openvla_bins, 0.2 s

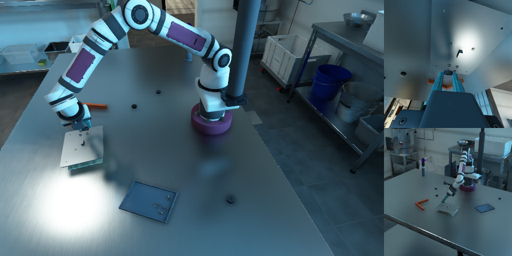R -388 -7 751, -25 27 93, -89 31 -33, 22. Camera 588, 0 -73 -68

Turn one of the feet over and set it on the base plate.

120 148 108 149 108 127 50
